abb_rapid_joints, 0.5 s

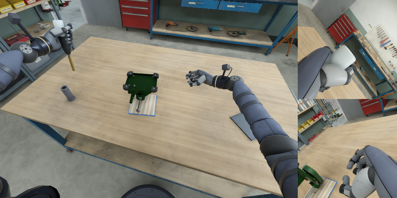R joints 48 26 -36 54 108 -53 -1, 684 -128 150, -16 89 -43, 99 17 0, 7, tips 18 31 107, 18 63 108, 6 43 74, -10 40 66, -22 39 60. L joints 52 68 -45 82 113 -14 54, 696 407 382, 59 -80 -5, -80 -59 6, 0, tips 37 -66 102, 19 -34 73, 5 -33 72, -9 -28 68, -21 -28 67. Torso joints 690. Base. Head 7 50. Camera 127 10 637, 64 8 -77, 12 -99 0
T_ROB_R: MoveAbsJ [48.0,26.5,-36.2,53.5,108.2,-53.2,-1.4], vmax, fine, tool0;
T_ROB_R: g_MoveTo 7.0;
T_ROB_R: Set_thumb [17.7,31.1,106.5];
T_ROB_R: Set_index [17.9,62.6,108.1];
T_ROB_R: Set_middle [6.4,43.4,74.3];
T_ROB_R: Set_ring [-9.8,40.4,66.1];
T_ROB_R: Set_little [-21.6,38.7,59.6];
T_ROB_L: MoveAbsJ [51.6,67.9,-45.0,82.3,113.0,-14.0,53.7], vmax, fine, tool0;
T_ROB_L: g_MoveTo 0.0;
T_ROB_L: Set_thumb [36.7,-65.5,101.6];
T_ROB_L: Set_index [19.4,-34.4,72.6];
T_ROB_L: Set_middle [5.3,-33.0,72.0];
T_ROB_L: Set_ring [-8.7,-28.2,67.9];
T_ROB_L: Set_little [-21.1,-27.8,67.0];
Set_torso [690.0];
Set_base [0.0,0.0,0.0];
Set_head [7.0,50.0];

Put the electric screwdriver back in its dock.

T_ROB_R: MoveAbsJ [47.9,26.6,-36.1,53.7,108.2,-53.2,-1.3], vmax, fine, tool0;
T_ROB_R: g_MoveTo 7.1;
T_ROB_R: Set_thumb [17.7,30.9,106.6];
T_ROB_R: Set_index [17.9,62.7,108.0];
T_ROB_R: Set_middle [6.4,43.5,74.5];
T_ROB_R: Set_ring [-9.8,40.2,65.6];
T_ROB_R: Set_little [-21.5,38.6,59.6];
T_ROB_L: MoveAbsJ [19.7,54.5,0.4,73.8,135.0,-27.2,7.0], vmax, fine, tool0;
T_ROB_L: Set_thumb [33.7,-72.4,97.5];
T_ROB_L: Set_index [21.7,-44.3,52.9];
T_ROB_L: Set_middle [4.8,-44.9,56.1];
T_ROB_L: Set_ring [-10.6,-44.2,55.2];
T_ROB_L: Set_little [-22.1,-40.0,44.4];
